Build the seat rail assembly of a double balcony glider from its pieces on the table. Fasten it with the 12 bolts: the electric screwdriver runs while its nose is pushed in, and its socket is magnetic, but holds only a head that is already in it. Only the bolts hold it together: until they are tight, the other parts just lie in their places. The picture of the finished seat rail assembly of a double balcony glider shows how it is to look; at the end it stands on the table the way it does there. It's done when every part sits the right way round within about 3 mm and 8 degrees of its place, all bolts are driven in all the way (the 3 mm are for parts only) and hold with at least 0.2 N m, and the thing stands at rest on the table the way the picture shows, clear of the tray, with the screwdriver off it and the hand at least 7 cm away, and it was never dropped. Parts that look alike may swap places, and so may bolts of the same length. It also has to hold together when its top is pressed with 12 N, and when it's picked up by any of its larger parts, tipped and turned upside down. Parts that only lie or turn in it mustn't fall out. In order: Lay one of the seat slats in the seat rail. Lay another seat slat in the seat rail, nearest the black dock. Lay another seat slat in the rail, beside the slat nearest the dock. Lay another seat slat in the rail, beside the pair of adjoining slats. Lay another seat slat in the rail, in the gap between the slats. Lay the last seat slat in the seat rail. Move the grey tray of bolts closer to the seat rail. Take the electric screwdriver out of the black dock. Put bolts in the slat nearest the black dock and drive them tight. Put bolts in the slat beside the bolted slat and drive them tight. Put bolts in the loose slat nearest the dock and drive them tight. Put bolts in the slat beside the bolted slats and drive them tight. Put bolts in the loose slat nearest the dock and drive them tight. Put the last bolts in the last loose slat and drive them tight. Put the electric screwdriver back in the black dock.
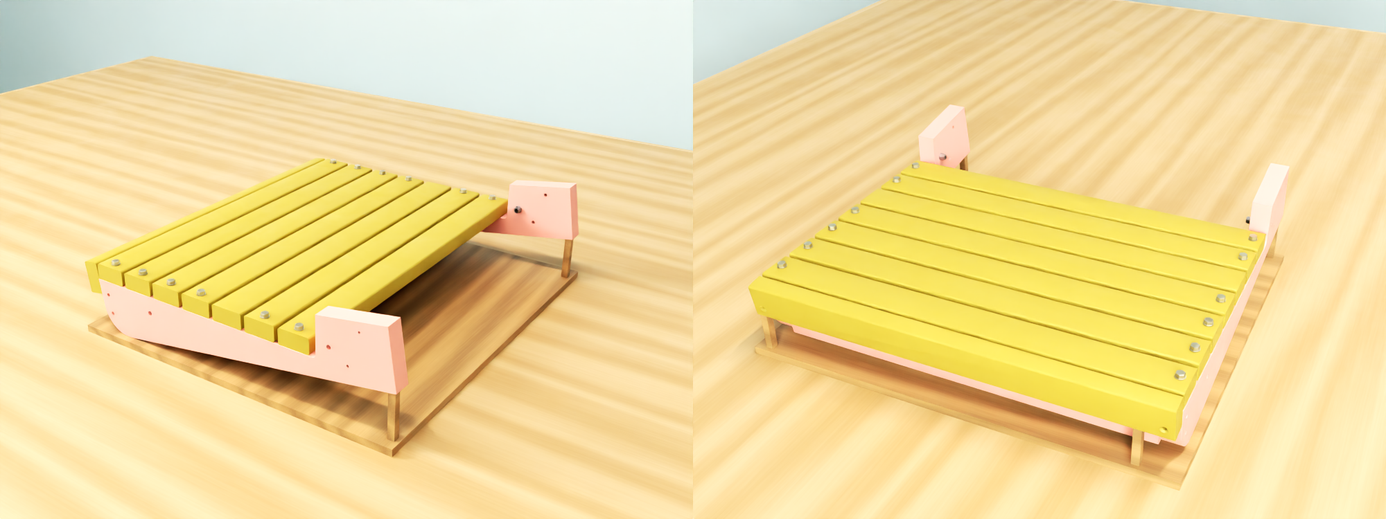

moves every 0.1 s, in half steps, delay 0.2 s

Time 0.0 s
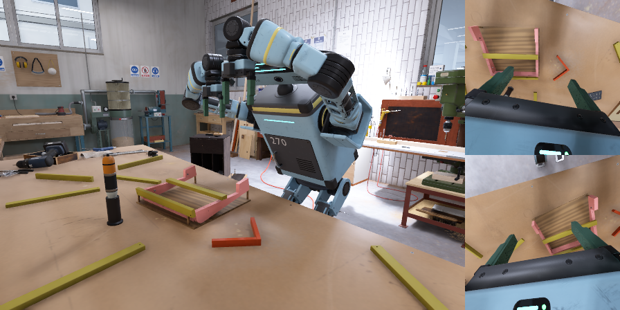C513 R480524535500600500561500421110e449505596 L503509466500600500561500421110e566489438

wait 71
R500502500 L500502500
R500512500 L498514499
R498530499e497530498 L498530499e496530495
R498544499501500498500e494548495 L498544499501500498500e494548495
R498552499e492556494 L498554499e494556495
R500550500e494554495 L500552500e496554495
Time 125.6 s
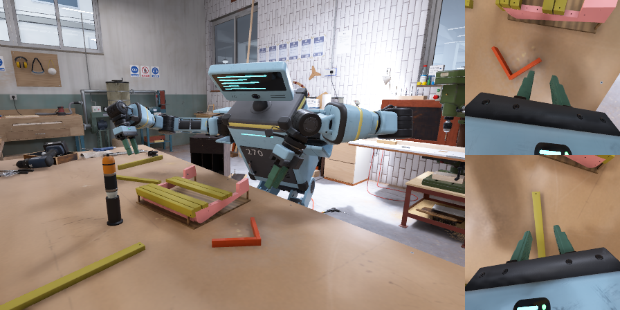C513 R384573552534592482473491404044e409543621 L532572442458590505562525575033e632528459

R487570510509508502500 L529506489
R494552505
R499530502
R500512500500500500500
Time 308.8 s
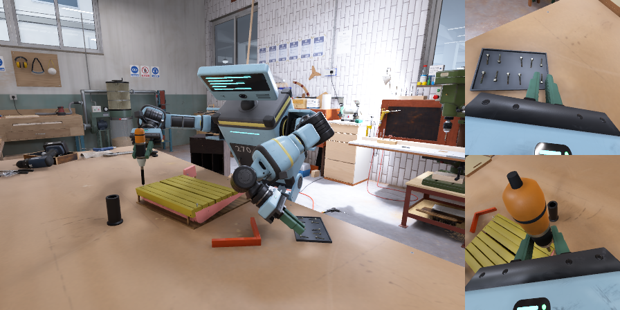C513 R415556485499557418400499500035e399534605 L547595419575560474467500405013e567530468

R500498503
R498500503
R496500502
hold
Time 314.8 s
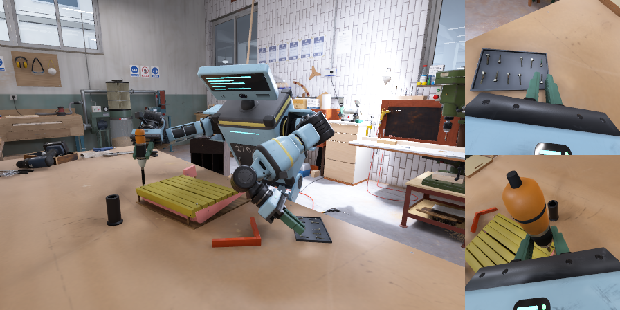C513 R415557486500557418400500500035e402558600 L547595420575560474467500405013e567530468

hold
Re516542482
R498512499
R500510497
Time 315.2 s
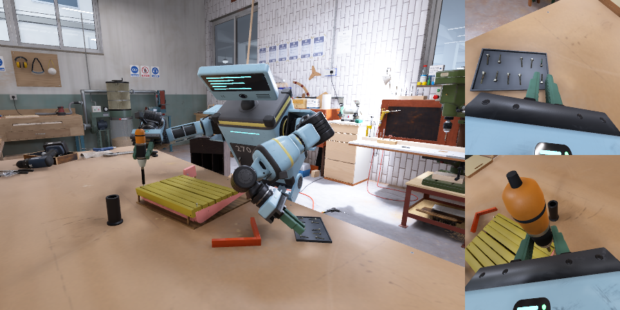C513 R415557486500556417400500500035e403561598 L547595420575560474467500405013e567530468

R500504497
R498504499
R497504498
R497502498
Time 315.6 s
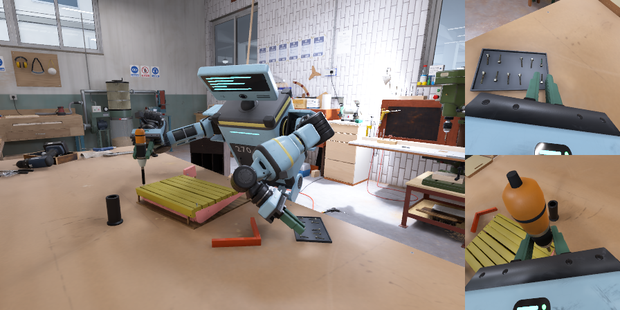C513 R415557486500557418400500500035e404562598 L547595420575560474467500405013e567530468

R498502499
hold
hold
hold
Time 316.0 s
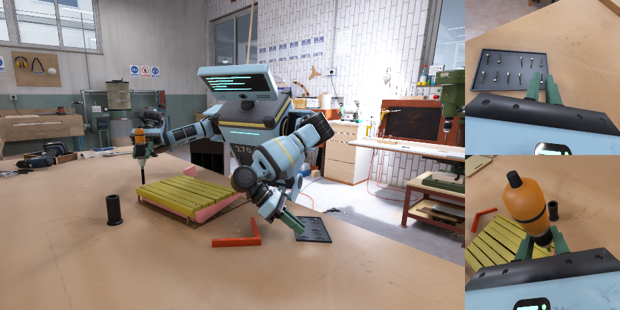C513 R415556485500557418400500500035e404562597 L547595420575560474467500405013e567530468

hold
hold
Re505508494
hold
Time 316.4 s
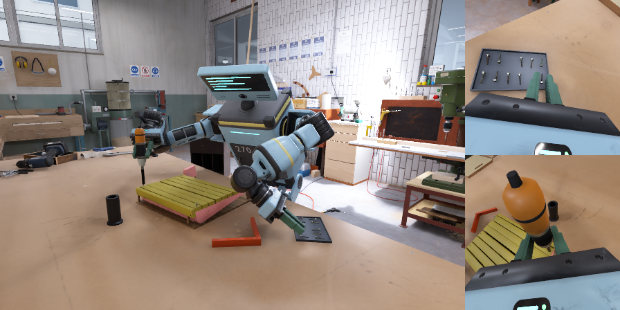C513 R415556485500557418400500500035e404562597 L547595420575560474467500405013e567530468

hold
hold
hold
hold
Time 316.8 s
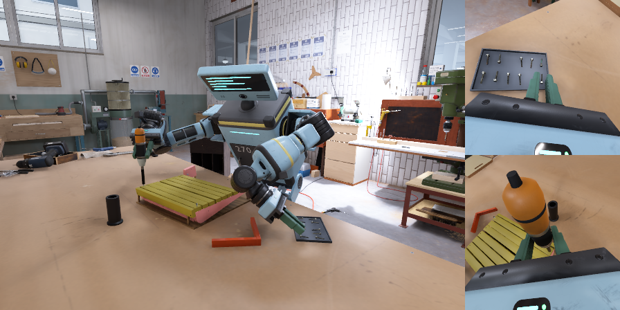C513 R415556485500557418400500500035e405563597 L547595420575560474467500405013e567530468

hold
hold
hold
R497502498
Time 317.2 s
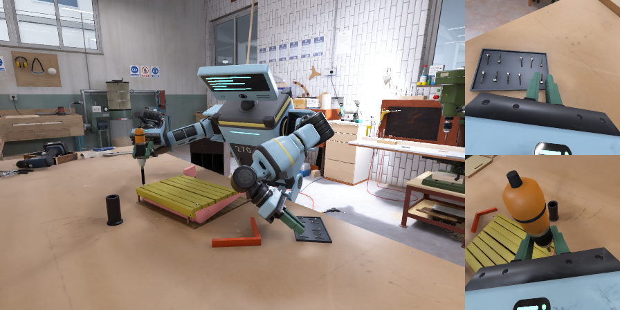C513 R415556485500557418400500500035e405563597 L547595420575560474467500405013e567530468

R494502495
R496500495
R501500496
R504500498
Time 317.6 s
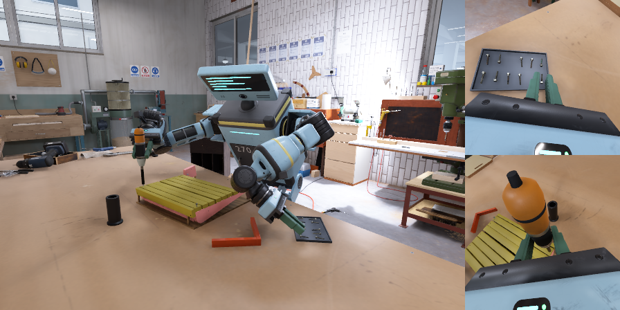C513 R414556485500557418400500500035e405563596 L547595420575560474467500405013e567530468

hold
R503500502
R503500502
R502498504
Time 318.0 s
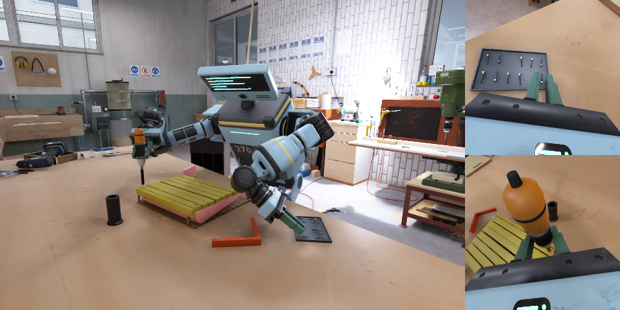C513 R415556485499557418400499500035e405563596 L547595420575560474467500405013e567530468

hold
R498500503
hold
R496500502
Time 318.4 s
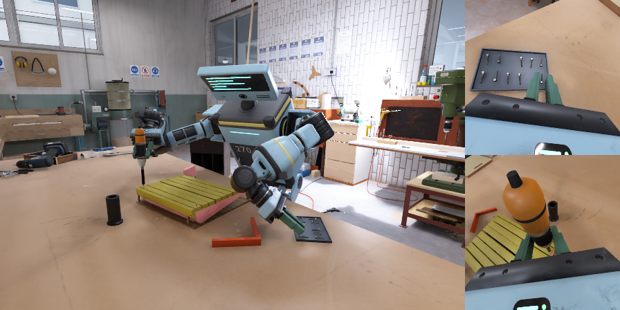C513 R415556485499557418400499500035e405563597 L547595419575560474467500405013e567530468

R494500501
R496500499
R497500498
R501500496
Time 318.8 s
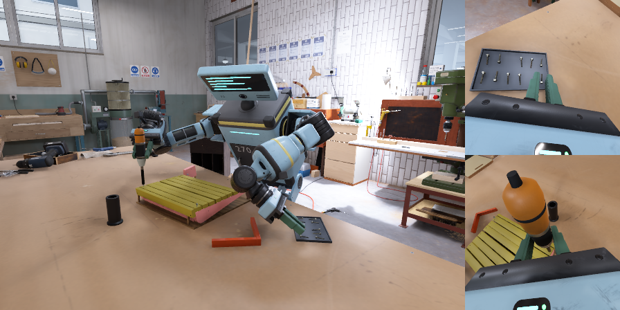C513 R414556485500557418400500500035e405563597 L547595419575560474467500405013e567530468

hold
R504500498
R504500501
hold
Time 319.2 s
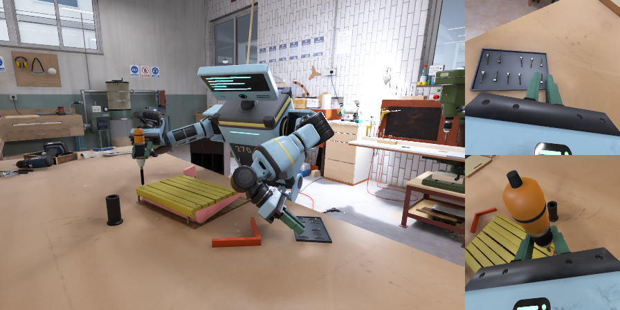C513 R415556485500557418400500500035e405563596 L547595420575560474467500405013e567530468

R502500504
hold
R498502503
R496502502
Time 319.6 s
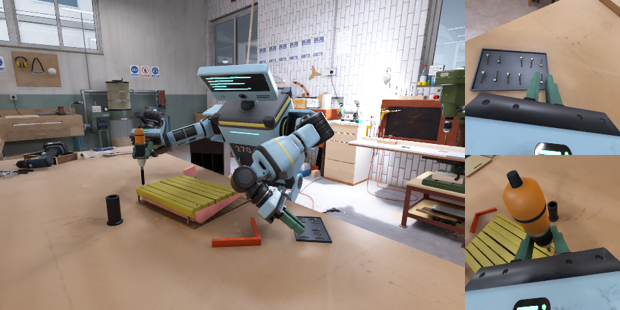C513 R415556485499557418400499500035e405563597 L547595419575560474467500405013e567530468

R497500500
R497500498
hold
R501500498
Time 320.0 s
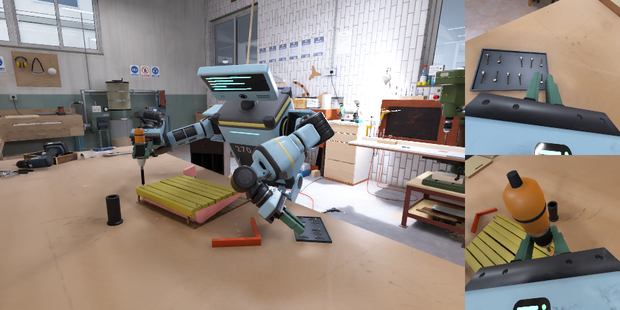C513 R415556485500557418400500500035e405563597 L547595420575560474467500405013e567530468

hold
R503500500
R502500501
R500500503
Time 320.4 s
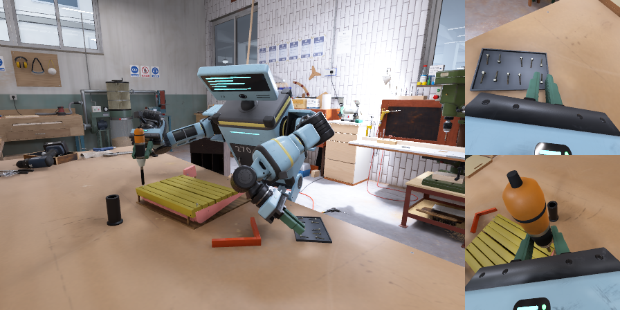C513 R415556485500557418400500500035e405563596 L547595420575560474467500405013e567530468

hold
R499500502
R497500500
hold
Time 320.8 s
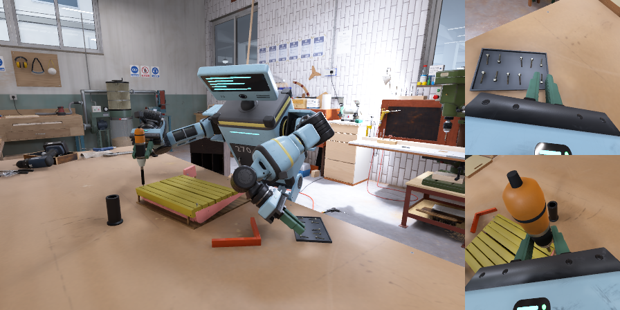C513 R415556485500557418400499500035e405563597 L547595420575560474467500405013e567530468

R498500499
R500500500
hold
hold
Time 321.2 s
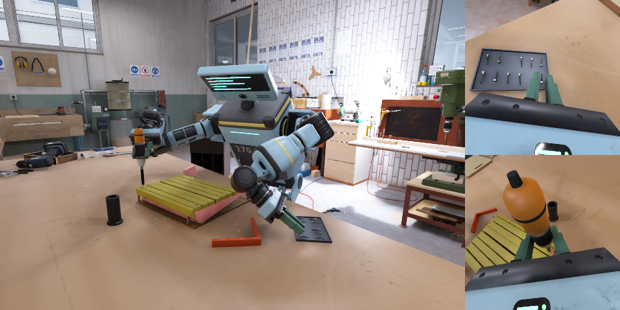C513 R415556485500557418400500500035e405563597 L547595420575560474467500405013e567530468

hold
hold
hold
Re513522487
hold
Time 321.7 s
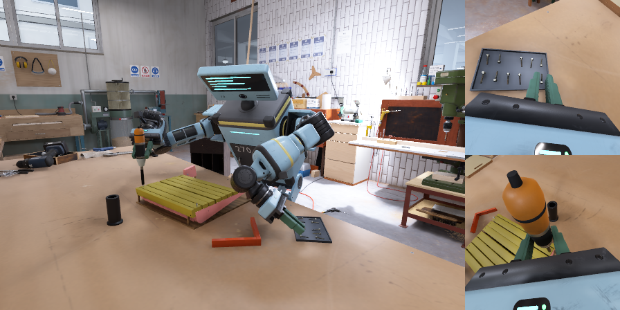C513 R415556485500557418400500500035e405563597 L547595419575560474467500405013e567530468

R500504500
R500508500
hold
R500508500
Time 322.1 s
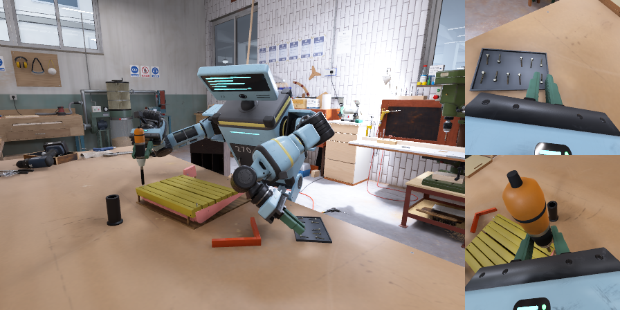C513 R415556485500557418400500500035e406567595 L547595420575560474467500405013e567530468

hold
R500508500
R500510500
hold
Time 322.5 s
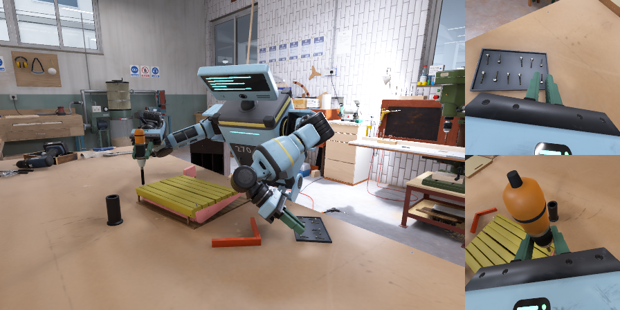C513 R415557485500556417400499500035e406567595 L547595420575560474467500405013e567530468

hold
hold
R498510499
hold
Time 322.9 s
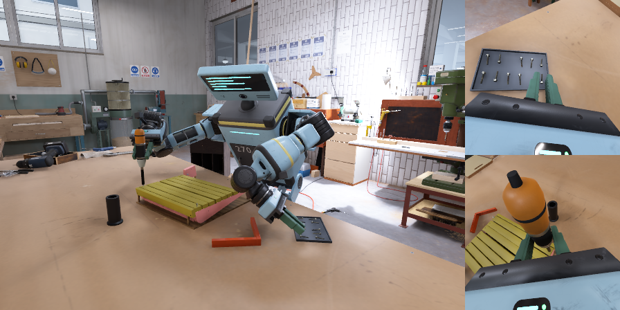C513 R415557485499556417400499500035e406567595 L547595420575560474467500405013e567530468

hold
hold
R500510500
hold
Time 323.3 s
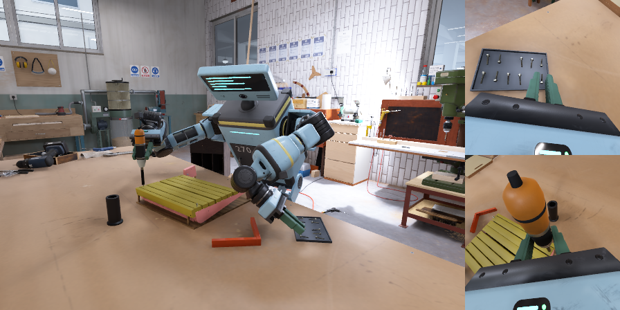C513 R415557485500556417400500500035e406567595 L547595420575560474467500405013e567530468

hold
hold
hold
R498510499
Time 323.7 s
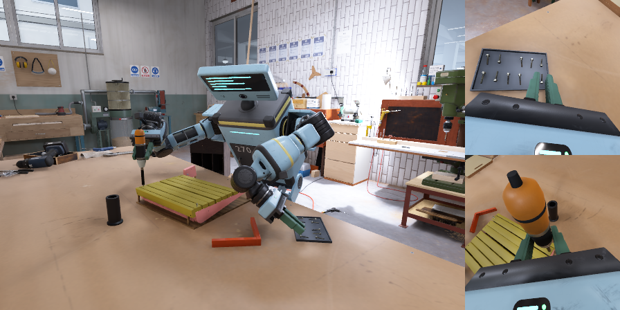C513 R415557485500556417400499500035e406567596 L547595420575560474467500405013e567530468

hold
hold
hold
hold
